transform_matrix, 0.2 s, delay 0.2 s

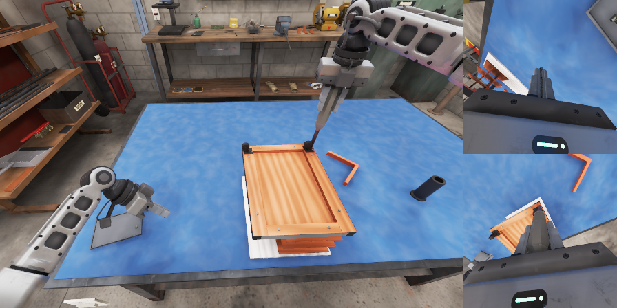R 584 -275 1090, 1 -1 -100, -22 -98 0, 29. L 399 209 824, 0 -59 -81, 74 55 -40, 2. Base. Head 0 45. Camera 120 0 1362, 71 0 -71, 0 -100 0
right matrix: 0.976 -0.218 0.015 0.584 -0.218 -0.976 -0.008 -0.275 0.016 0.005 -1.000 1.090; gripper: 0.029
left matrix: -0.674 0.738 0.001 0.399 0.597 0.546 -0.588 0.209 -0.434 -0.396 -0.809 0.824; gripper: 0.002
base: 0.000 0.000 0.000
head: -0.001 0.785

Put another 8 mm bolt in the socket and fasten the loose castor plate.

right matrix: 0.976 -0.218 0.009 0.584 -0.218 -0.976 -0.002 -0.275 0.009 0.000 -1.000 1.082; gripper: 0.000
left matrix: -0.974 0.228 0.001 0.399 0.157 0.673 -0.723 0.171 -0.166 -0.704 -0.691 0.827
head: -0.003 0.785
